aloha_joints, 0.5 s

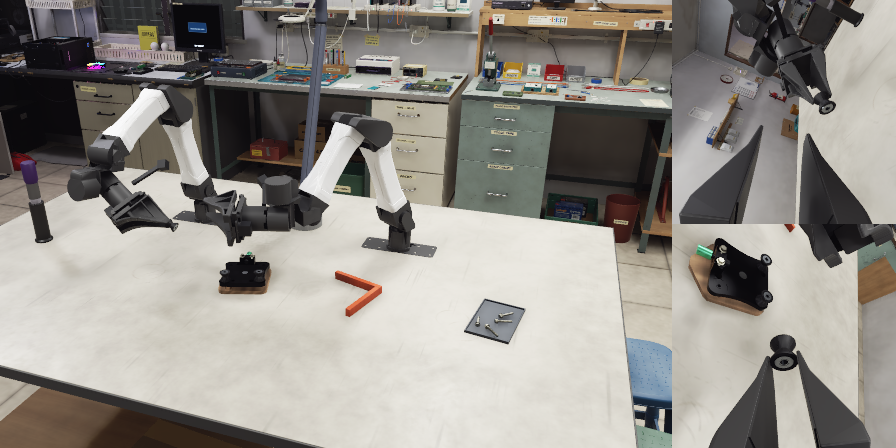R joints -8 16 100 53 34 43, 412 -189 159, 22 81 -54, 60 33 73, 23. L joints 30 21 119 -49 45 101, 401 -72 207, 26 -97 -1, -20 -4 -98, 38. Camera 1578 656 777, -86 -30 -41, -33 94 -1
[0.525, 0.366, 2.083, -0.862, 0.790, 1.761, 0.50, -0.139, 0.272, 1.751, 0.927, 0.586, 0.743, 0.31]

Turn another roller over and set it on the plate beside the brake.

[0.537, 0.375, 2.077, -0.879, 0.790, 1.778, 0.50, -0.072, 0.231, 1.808, 0.862, 0.436, 1.270, 0.26]
